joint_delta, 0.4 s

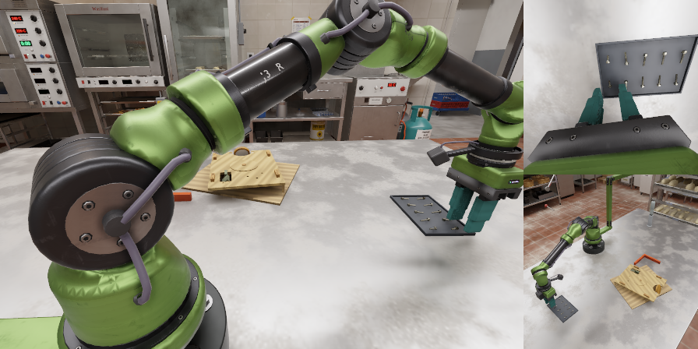R joints 53 62 -34 59 10 80 -21, 205 -528 27, 0 0 -100, 100 7 0, 30. Camera -174 -122 314, 90 -2 -43, -3 -100 -1

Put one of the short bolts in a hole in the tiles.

R501500500500499500499489
